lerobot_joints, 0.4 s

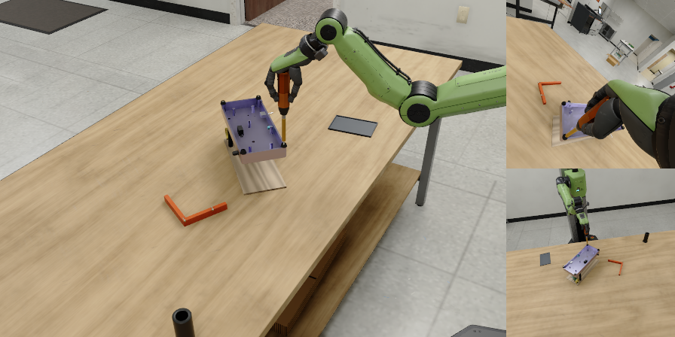R joints 62 3 73 -95 2, 718 -188 298, 4 0 -100, 100 -8 4, 21, tips 16 29 124, 24 64 125, 7 66 125, -10 43 56. Torso joints 663. Base. Camera 460 997 937, 23 -78 -58, -97 -26 -4
{"j1.pos": 61.7, "j2.pos": 3.1, "j3.pos": 72.8, "j4.pos": -95.4, "j5.pos": 2.2, "grip.pos": 22, "thumb_x.pos": 15.7, "thumb_y.pos": 29.1, "thumb_z.pos": 124.4, "index_x.pos": 23.7, "index_y.pos": 63.7, "index_z.pos": 125.1, "middle_x.pos": 6.5, "middle_y.pos": 66.4, "middle_z.pos": 125.2, "ring_x.pos": -10.0, "ring_y.pos": 42.8, "ring_z.pos": 55.9, "t1.pos": 663.3, "forward.pos": 0.0, "left.pos": 0.0, "turn_left.pos": 0.0}

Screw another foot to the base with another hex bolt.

{"j1.pos": 61.3, "j2.pos": 3.1, "j3.pos": 73.2, "j4.pos": -95.4, "j5.pos": 2.2, "grip.pos": 6, "thumb_x.pos": 17.0, "thumb_y.pos": 50.1, "thumb_z.pos": 117.4, "index_x.pos": 22.5, "index_y.pos": 56.5, "index_z.pos": 123.1, "middle_x.pos": 6.2, "middle_y.pos": 54.9, "middle_z.pos": 121.0, "ring_x.pos": -9.9, "ring_y.pos": 42.8, "ring_z.pos": 55.9, "t1.pos": 663.4, "forward.pos": 0.0, "left.pos": 0.0, "turn_left.pos": 0.0}
